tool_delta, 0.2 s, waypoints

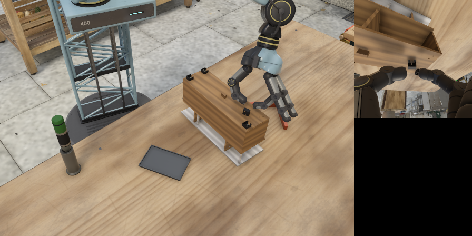R 217 682 741, -21 89 -41, 83 -6 -55, 21, tips 0 -24 158, 30 125 157, 0 21 160, -30 121 160. Base. Camera 1638, 0 71 71, 100 0 0

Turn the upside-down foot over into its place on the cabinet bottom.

R503500511500495500499t500500500i500499500m500500499r500503496 B500500500
